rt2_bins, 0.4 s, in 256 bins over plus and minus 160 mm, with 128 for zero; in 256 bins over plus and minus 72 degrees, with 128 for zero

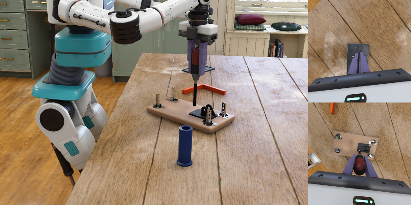R 500 -231 194, 1 3 -100, 82 -58 0, 33. L 537 425 38, 13 22 -97, 87 -50 0, 7. Base. Camera 485 -1640 619, -9 93 -36, 100 10 1

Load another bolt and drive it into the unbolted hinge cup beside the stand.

0 128 128 130 128 128 128 255 127 127 115 129 128 127 238 128 128 128
